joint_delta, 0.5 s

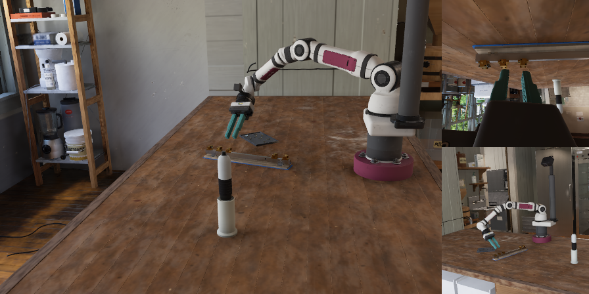R joints 35 72 54 18 100 27, 490 -125 69, 21 77 -60, -94 34 11, 18. Camera 206 1356 516, 20 -93 -31, -98 -20 -4

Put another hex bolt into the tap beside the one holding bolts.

R499415577332399608500
